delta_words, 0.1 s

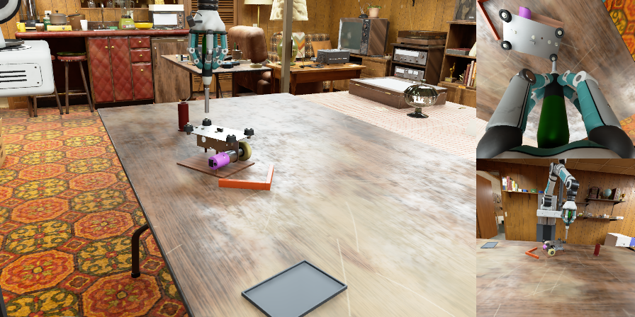R -92 160 1231, -5 100 -3, -23 2 97, 25, tips 0 -21 146, 17 -6 146, 11 15 146, -13 17 146, -22 -7 147. Base. Camera 437, 0 35 94, 100 0 0

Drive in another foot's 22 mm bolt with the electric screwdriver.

R left 1 down 2 near 4 tipright 1 close 15t499518490i478505486m483483485r514480485l525505486
